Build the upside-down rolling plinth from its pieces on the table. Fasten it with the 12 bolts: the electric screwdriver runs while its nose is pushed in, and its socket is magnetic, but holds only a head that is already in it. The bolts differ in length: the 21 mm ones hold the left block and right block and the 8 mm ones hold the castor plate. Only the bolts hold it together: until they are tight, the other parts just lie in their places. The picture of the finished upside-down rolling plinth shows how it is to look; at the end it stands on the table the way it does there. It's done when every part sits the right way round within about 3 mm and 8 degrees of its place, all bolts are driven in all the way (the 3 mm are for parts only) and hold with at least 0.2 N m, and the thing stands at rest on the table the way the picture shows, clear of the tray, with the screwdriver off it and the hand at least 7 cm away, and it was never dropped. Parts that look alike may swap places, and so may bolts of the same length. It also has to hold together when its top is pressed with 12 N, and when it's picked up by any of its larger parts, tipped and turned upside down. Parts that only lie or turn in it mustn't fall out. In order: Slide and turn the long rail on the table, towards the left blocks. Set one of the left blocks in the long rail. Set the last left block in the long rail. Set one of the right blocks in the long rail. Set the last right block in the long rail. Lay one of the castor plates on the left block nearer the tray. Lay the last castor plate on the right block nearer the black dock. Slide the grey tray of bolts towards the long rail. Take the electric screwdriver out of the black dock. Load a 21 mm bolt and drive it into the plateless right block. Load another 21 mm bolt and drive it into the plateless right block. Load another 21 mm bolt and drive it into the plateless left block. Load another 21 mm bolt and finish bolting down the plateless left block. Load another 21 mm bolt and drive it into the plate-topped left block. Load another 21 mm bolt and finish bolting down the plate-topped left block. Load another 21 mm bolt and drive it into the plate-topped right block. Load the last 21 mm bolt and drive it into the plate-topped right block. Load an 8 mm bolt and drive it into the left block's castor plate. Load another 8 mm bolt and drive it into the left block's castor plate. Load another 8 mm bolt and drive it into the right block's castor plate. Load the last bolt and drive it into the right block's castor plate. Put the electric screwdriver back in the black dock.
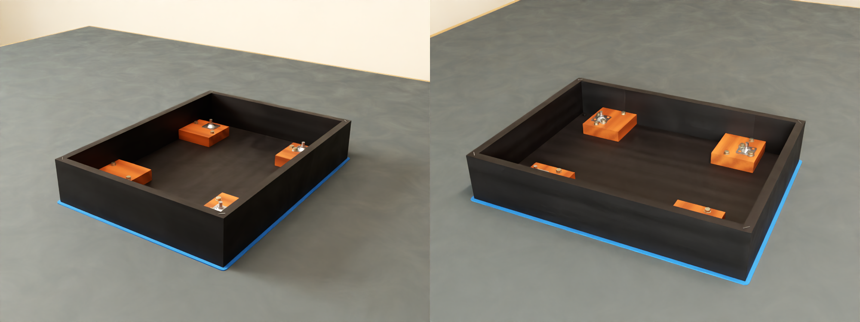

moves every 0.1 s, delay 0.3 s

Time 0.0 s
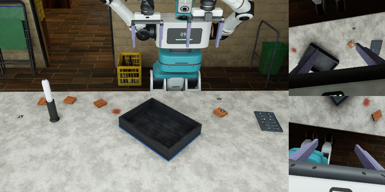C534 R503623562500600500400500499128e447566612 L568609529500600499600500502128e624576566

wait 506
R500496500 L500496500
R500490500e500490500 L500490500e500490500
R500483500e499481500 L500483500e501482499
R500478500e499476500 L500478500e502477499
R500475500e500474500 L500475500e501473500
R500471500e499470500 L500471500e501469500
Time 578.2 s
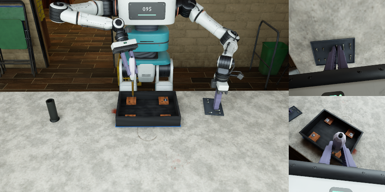C534 R485647529530577443411500454028e391579565 L595689514499600500495500400002e620621585

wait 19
R500500501 L500499500
R500502501 L500491501
R500504501 L499484500500499501500
R500505500 L497485500500494503500
R500505500 L495491501500488506500
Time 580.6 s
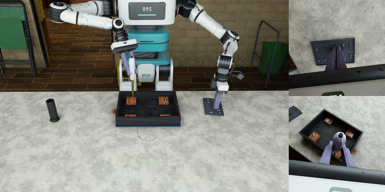C534 R485647529530577443411500454028e391579565 L595689515499600500495500400002e620621585

R500505501 L493496501500485507500
R500506501 L492498501500483507500e503499506
R500508501 L492498501501483508500
R500509500 L493498501501484508500
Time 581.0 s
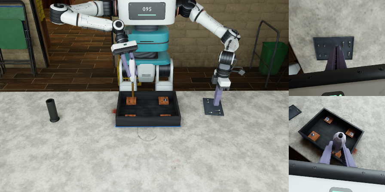C534 R485649529530577443411500454028e391581564 L594684515495600500504500400002e621620586

L493499502502484508500
R499508500 L492498501502483508500
L492498500503483508500
L492498500504484508500
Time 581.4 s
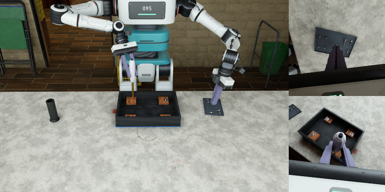C534 R485650529530576443411500454028e392581564 L590683516483599498530503405002e622620588

L492498501504484508500
L491498501504484508500
L492497501505484508500
R499508500 L493497501506485508500
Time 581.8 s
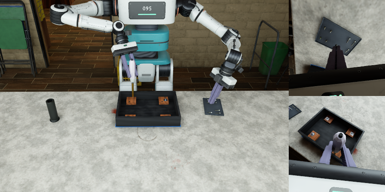C534 R485650529530576443411500454028e392581564 L586682517471595496555514417002e623622591

L493498501506485508500
L492498501506485508500
L492497501506485508500
L493497501507485509500
